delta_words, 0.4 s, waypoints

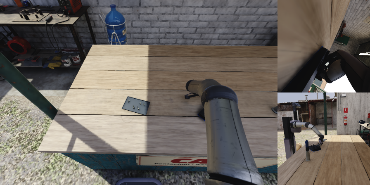R 452 575 391, 53 54 -65, 77 0 63, 0, tips 15 34 90, 16 45 91, 5 37 56, -8 35 50. Base. Head 0 50. Camera 604, 0 77 64, 100 0 0

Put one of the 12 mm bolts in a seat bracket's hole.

R left 1 away 2 tipaway 1 tipleft 1t500499500i500502500m501500500r500500499 B500501500
